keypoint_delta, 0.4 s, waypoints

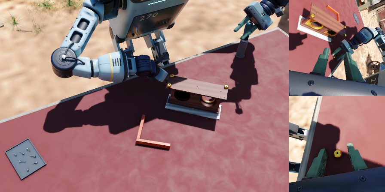R 107 946 981, 53 71 47, 66 0 -75, 44. L 387 696 966, -72 51 -46, -68 -64 36, 32. Base. Camera 1727, 0 74 67, 100 0 0

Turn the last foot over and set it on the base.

R500506500500501501500501501
